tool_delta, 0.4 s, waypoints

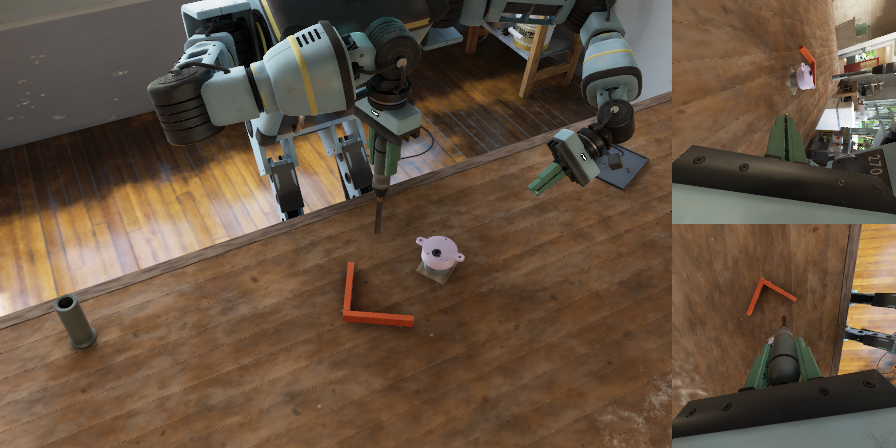R 85 679 806, 0 100 -5, -59 4 81, 30. L 420 862 945, -76 50 -42, -63 -74 25, 2. Base. Camera 1727, 1 72 70, 100 -1 0

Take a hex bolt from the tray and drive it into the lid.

R377446499497497500470 L513511548483515546502 B500500500
